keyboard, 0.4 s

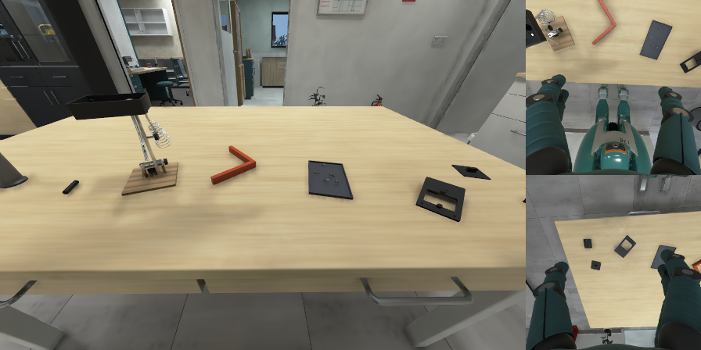R 448 -100 199, 0 100 0, -100 0 0, 126, tips 0 -75 146, 12 74 147, -12 74 147. L -24 -100 295, 0 100 1, 100 0 0, 126, tips 0 75 145, 12 -74 147, -12 -74 147. Base. Head 0 35. Camera 270, 0 57 82, 100 0 0

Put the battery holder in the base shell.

B -4 -19 0.0
